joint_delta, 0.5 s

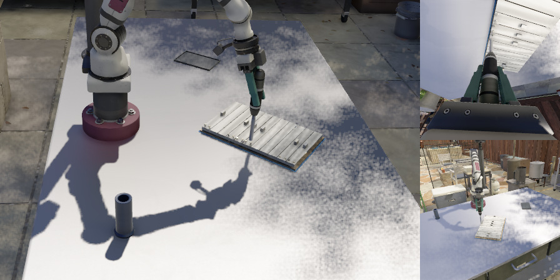R joints 16 17 114 -19 34 15, 407 -139 176, 29 -18 -94, 53 85 0, 31. Camera 69 -1439 925, 13 82 -56, 99 -12 7

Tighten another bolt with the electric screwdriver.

R502507506501485506469
